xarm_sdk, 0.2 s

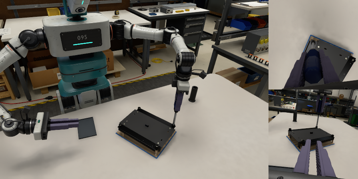R 427 -131 167, 17 98 -15, 99 -17 0, 14. L 542 353 192, 0 0 -100, 86 -50 0, 29. Base. Camera 1091 -165 782, -74 37 -57, 43 90 2
right.set_servo_cartesian([426.6, -131.2, 167.4, 178.3, -81.5, 82.0])
right.set_gripper_position(90)
left.set_servo_cartesian([542.1, 352.6, 191.9, 179.8, 0.0, 59.8])
left.set_gripper_position(190)
base.move(0.0, 0.0, 0.0)

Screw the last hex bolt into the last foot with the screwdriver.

right.set_servo_cartesian([426.5, -131.3, 167.5, 179.2, -81.4, 81.2])
left.set_servo_cartesian([542.8, 351.9, 190.9, 179.7, 0.1, 59.8])
left.set_gripper_position(0)
base.move(0.1, 0.0, 0.0)
